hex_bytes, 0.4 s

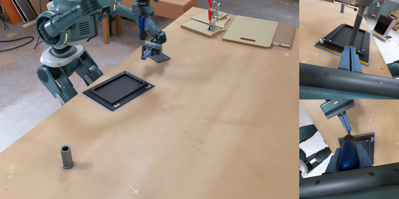R -21 713 1674, 0 100 0, 78 0 -62, 35. L -15 897 1684, -47 20 -86, -88 0 48, 2. Base. Camera 991, 1 58 82, 100 -2 0

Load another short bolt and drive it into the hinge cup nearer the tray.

80580786E800800800FFE800800800800800800FF5800800800
